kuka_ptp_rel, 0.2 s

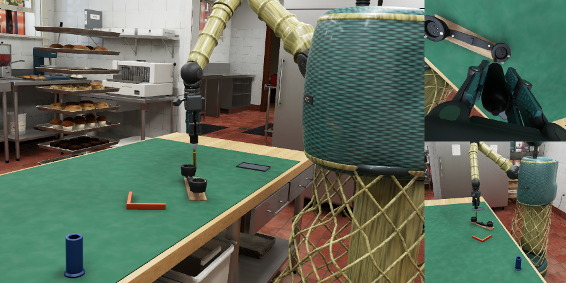R joints 152 45 -3 131 -77 -46 41, 492 -423 227, -9 -9 -99, 8 -99 9, 32. Torso joints 734. Base. Camera 775 1249 523, -21 -96 -20, -98 20 5

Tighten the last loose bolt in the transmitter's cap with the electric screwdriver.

PTP_REL {A1 -4.96, A2 -4.81, A3 4.57, A4 -2.11, A5 3.13, A6 -3.67, A7 2.12}
GRIP(22.2)
SET_torso({t1 -1.1})
